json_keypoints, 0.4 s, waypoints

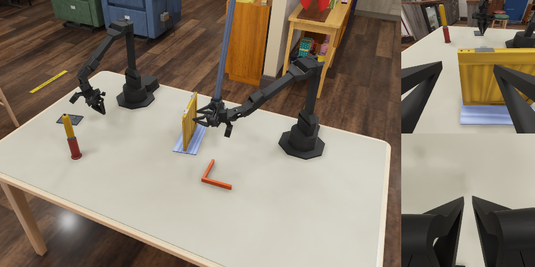R 335 -471 839, -4 38 -93, 86 49 16, 10. L 324 45 966, 20 -94 -28, -98 -19 -7, 64. Camera 1441 582 1843, -71 -33 -62, -43 90 0
{"right": {"points": [339.9, -516.1, 949.6, 322.3, -478.1, 836.1, 348.1, -463.5, 841.0]}, "left": {"points": [299.5, 157.2, 999.5, 282.5, 36.5, 963.1, 365.0, 52.6, 968.6]}}

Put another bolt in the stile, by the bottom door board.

{"right": {"points": [360.1, -625.7, 931.4, 346.8, -628.1, 811.3, 373.0, -613.2, 811.8]}, "left": {"points": [299.3, 157.0, 999.6, 282.3, 36.4, 963.2, 364.7, 52.5, 968.8]}}
